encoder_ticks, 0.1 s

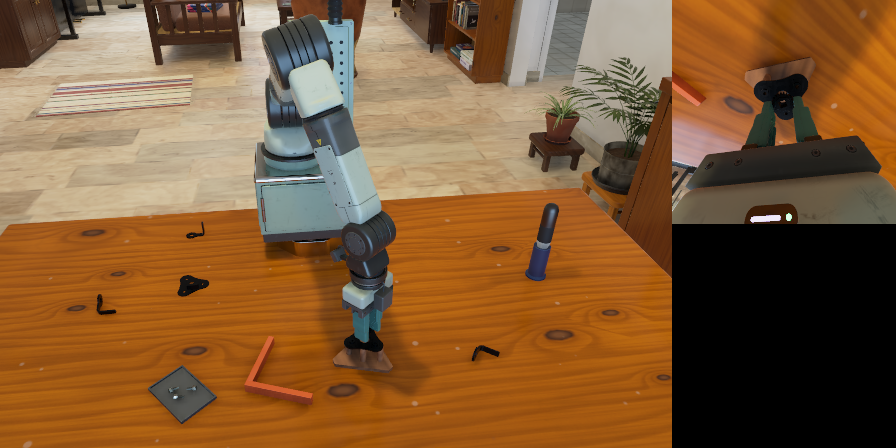R joints 0 52 19 107 -33 26 -1, 451 87 79, 0 1 -100, -68 73 1, 28. Camera 1198 -45 817, -83 8 -55, 10 99 -1
2049,2638,2259,3268,1669,2343,2038,28

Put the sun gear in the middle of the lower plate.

2041,2644,2251,3269,1664,2331,2044,0
